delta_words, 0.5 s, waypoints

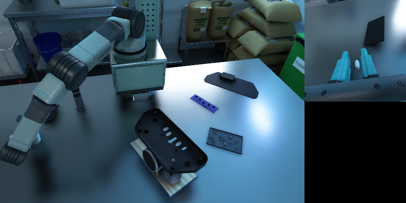R -506 716 566, -26 48 84, 96 0 30, 25. Camera 1517, 1 69 72, 100 -2 0

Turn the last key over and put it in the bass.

R down 20 ccw 1
